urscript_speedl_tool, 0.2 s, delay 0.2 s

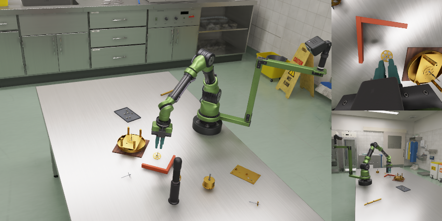R 33 996 1401, -9 100 3, -100 -9 0, 11. Camera 1079, 3 50 87, 100 -7 0

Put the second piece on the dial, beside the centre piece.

speedl(in_tool([0.025, -0.002, 0.041, -0.01, -0.45, -0.03]), a=5)
rq_move(224)
